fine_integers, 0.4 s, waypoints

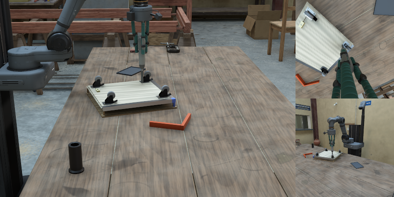R 574 91 197, 1 2 -100, -25 97 2, 33. Base. Camera 630 -1878 649, -1 94 -33, 100 1 -1
57376,9137,19721,-3875,31039,359,3300,0,0,0

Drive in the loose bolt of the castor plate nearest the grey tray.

57398,9120,19204,-3866,31115,484,1925,0,-3,0
